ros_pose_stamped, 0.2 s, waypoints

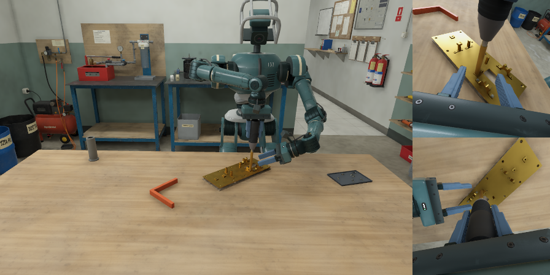R 535 -81 949, -2 -2 -100, 5 -100 2, 37. L 534 -41 833, -19 -88 -44, -98 21 0, 56. Base. Camera 1585 -283 1347, -93 1 -37, 0 100 0
right_pose: {position: {x: 0.5349, y: -0.0813, z: 0.9487}, orientation: {x: 1.000, y: 0.026, z: -0.009, w: 0.010}}
right_gripper: {position: 0.0373}
left_pose: {position: {x: 0.5345, y: -0.0412, z: 0.8328}, orientation: {x: 0.533, y: -0.660, z: 0.332, w: 0.411}}
left_gripper: {position: 0.0557}
base: {forward: 0.0000, left: 0.0000, turn_left: 0.000}

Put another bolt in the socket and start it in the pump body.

right_pose: {position: {x: 0.5359, y: -0.0832, z: 0.9487}, orientation: {x: 1.000, y: 0.026, z: -0.009, w: 0.009}}
right_gripper: {position: 0.0272}
base: {forward: 0.0000, left: -0.0001, turn_left: 0.000}
